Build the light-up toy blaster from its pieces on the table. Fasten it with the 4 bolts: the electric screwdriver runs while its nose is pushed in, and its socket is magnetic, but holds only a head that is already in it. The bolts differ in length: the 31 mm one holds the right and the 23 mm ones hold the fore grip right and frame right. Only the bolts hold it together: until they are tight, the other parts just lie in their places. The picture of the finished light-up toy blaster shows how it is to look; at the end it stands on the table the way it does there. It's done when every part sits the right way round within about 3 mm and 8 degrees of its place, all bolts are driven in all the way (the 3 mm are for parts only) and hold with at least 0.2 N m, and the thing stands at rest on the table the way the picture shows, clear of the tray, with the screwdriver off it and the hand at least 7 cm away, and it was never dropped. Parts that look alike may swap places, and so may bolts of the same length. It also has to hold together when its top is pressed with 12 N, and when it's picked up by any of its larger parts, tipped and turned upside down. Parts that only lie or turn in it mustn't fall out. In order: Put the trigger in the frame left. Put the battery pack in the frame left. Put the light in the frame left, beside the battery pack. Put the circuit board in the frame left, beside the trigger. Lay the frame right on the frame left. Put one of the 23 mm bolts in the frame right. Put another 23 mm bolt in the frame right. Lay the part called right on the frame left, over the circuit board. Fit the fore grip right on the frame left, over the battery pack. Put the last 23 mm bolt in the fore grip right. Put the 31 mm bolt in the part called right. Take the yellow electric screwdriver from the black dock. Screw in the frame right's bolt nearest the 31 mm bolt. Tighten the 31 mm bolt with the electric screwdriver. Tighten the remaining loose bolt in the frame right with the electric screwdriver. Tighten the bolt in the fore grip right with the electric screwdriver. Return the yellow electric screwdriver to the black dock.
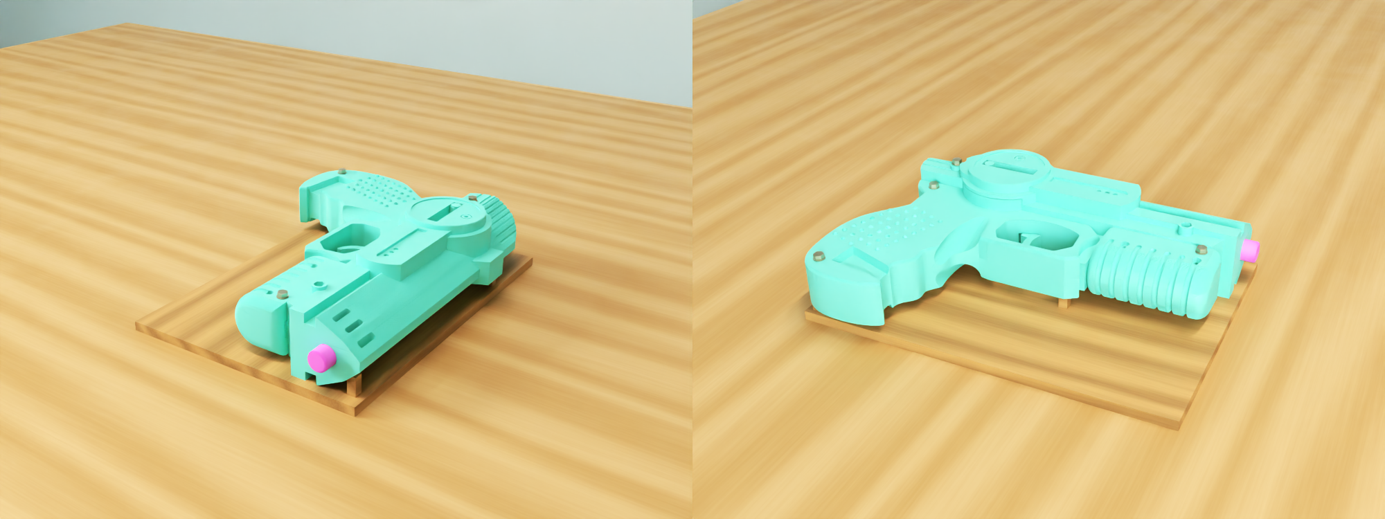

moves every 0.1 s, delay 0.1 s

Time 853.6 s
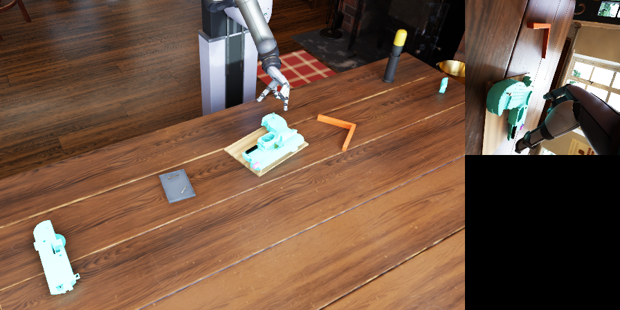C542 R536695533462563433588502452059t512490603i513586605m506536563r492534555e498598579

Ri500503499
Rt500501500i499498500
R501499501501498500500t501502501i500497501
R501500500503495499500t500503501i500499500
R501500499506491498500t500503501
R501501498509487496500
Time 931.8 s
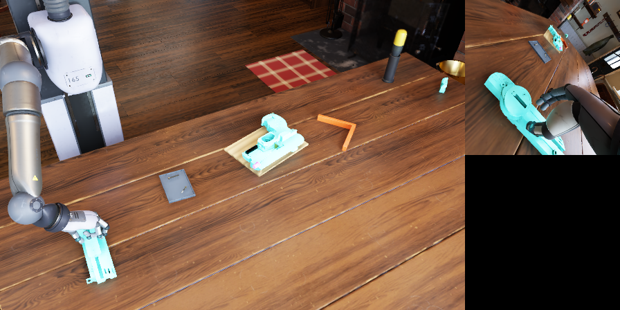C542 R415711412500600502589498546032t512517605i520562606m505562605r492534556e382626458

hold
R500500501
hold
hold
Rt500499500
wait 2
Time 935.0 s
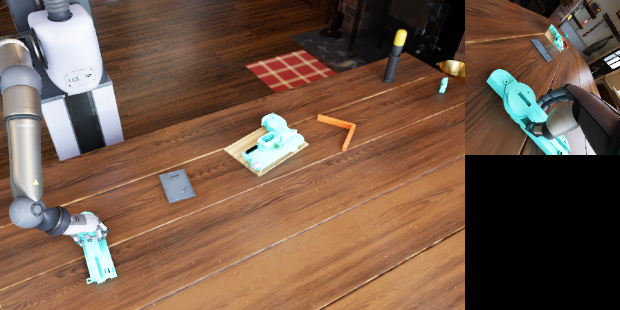C542 R415713412501600502589498546028t513517605i520558605m505557605r492534555e381628457

Rr500500497
hold
Rr500500498
Rr500500498
Rr500500498
Rr500500498
Rm500492497r500501498
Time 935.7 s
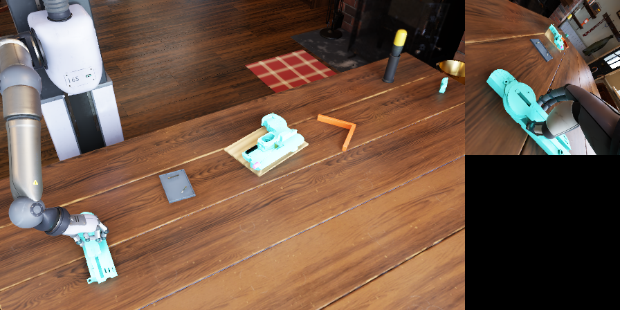C542 R415713412501600502589498545027t512518605i520557605m505557605r492534550e381628457

Rr500501498
hold
Rr500501499
Rt502522493
Rr500501499
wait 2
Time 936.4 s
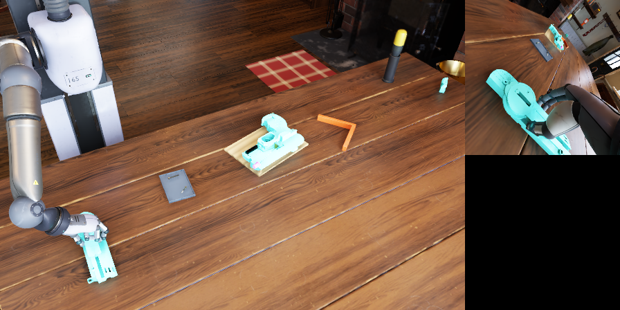C542 R415713412501600502589498545027t512518605i520557605m505557605r492536547e381628457

Rt502522494
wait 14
Rt502523493
hold
hold
Rt502522494
hold
hold
Rt502523494i498490497
Rm500493498
hold
hold
hold
R500498501
R500489501
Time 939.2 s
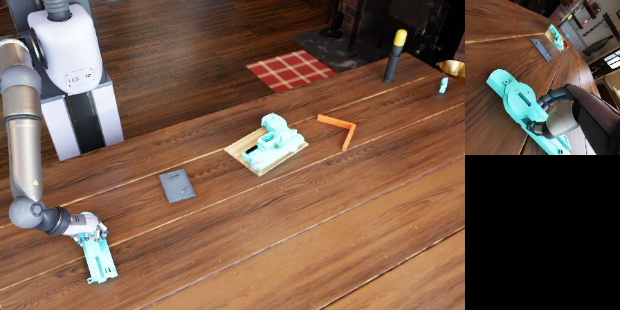C542 R415713412501600502589498545027t512518605i519557605m505557605r492536547e381628457

R500478501
R499463501499503500500m500492497
R496455502499506501500
R491459502499511501500
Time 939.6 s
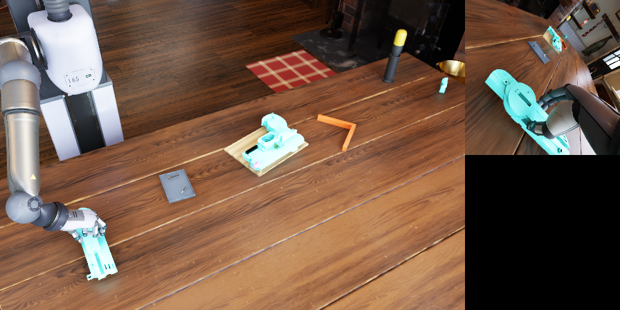C542 R415707412501600502589498545026t512518605i519557605m505557605r492536547e381624458

R485470502500516502500
R482483502500520502500
R482491502499522502500
R482496502499522502500
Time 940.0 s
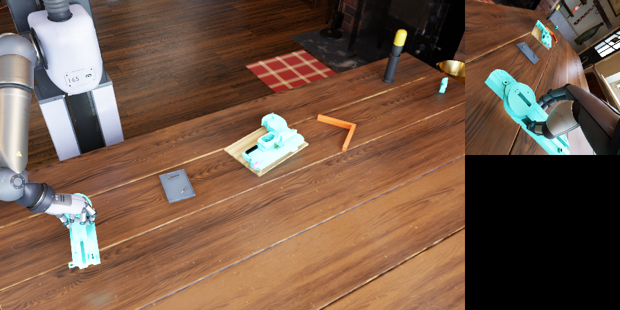C542 R410696412500600502596500528026t512518605i519557605m506557605r492536547e381612463

R481498502499521502500
R481499502499521502500e495484508
R481499502499521503500t503522493
R482498502500522503500
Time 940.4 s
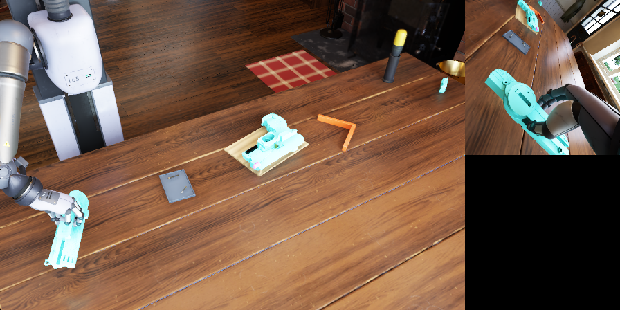C542 R404696412498600501600502502026t512518605i519557605m506557605r492536547e380605467

R482498502500522502500
R482498502500522502500
R482498502499521502500m499491497
R482498502500521503500
